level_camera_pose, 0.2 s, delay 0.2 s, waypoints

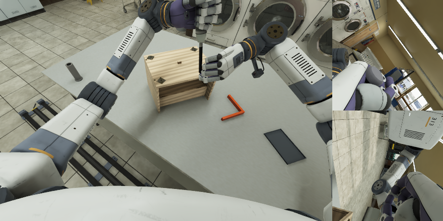R 109 298 368, -83 46 30, -38 -9 -92, 0, tips 19 40 106, 19 53 108, 7 44 64, -10 43 57, -22 42 52. L 100 101 334, 23 -21 -95, -95 14 -27, 0, tips 34 -65 102, 20 -40 66, 5 -39 66, -9 -34 61, -22 -33 59. Base. Camera 593, 0 81 58, 100 0 0
R527575342417546530462491408000t500500500i500500500m500500500r500500500l500500500 L525525333523479405405514473000t500500500i500500500m500500500r500500500l500500500 B500500500

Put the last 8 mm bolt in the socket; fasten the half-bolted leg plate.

R527574342415546527466490407000t500504498i501496498m500500501l501499500 L525525333524479405405514473000t499498499i501493491m501493492r499490493l501492491
